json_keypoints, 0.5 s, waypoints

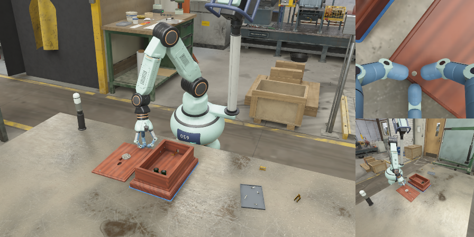R 319 -129 17, 26 22 -94, 17 -97 -17, 20, tips 0 -18 132, 15 8 132, -17 10 132. Base. Camera 1561 565 907, -82 -34 -45, -39 92 2
{"arm": {"points": [287.0, -154.8, 129.6, 315.2, -109.3, 20.4, 322.2, -148.2, 13.4], "thumb": [0.0, -17.6, 132.1], "index": [14.9, 8.4, 132.3], "middle": [-16.8, 9.7, 132.1]}, "base": [0.0, 0.0, 0.000]}

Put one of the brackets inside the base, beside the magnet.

{"arm": {"points": [287.4, -154.8, 139.5, 315.4, -108.7, 30.4, 322.6, -148.8, 23.1], "thumb": [0.0, -18.3, 132.1], "index": [15.9, 9.2, 132.4], "middle": [-16.0, 9.6, 132.1]}, "base": [0.0, -0.1, 0.000]}
